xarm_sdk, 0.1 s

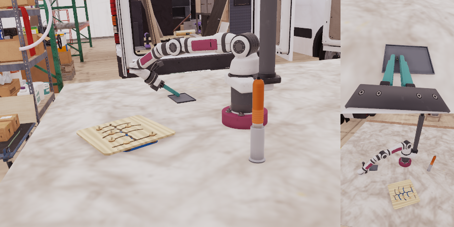R 185 -444 18, -78 -11 -61, -13 99 0, 13. Camera 439 1155 443, -13 -94 -31, -99 15 -6
arm.set_servo_cartesian([184.9, -443.9, 17.6, -179.8, -52.1, -172.5])
arm.set_gripper_position(140)

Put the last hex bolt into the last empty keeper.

arm.set_servo_cartesian([184.9, -444.0, 16.0, -179.7, -52.1, -172.5])
